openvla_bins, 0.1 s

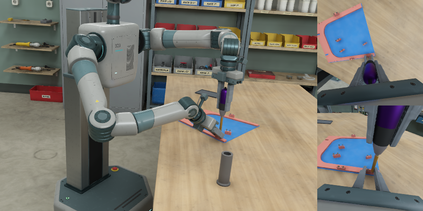R 263 126 1532, 58 45 68, 62 29 -73, 28. L 278 7 1486, -5 94 33, 63 29 -72, 34. Base. Camera 632, 6 -94 -33

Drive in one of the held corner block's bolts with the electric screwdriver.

128 128 128 128 128 128 0 128 128 128 128 128 128 0 128 128 128
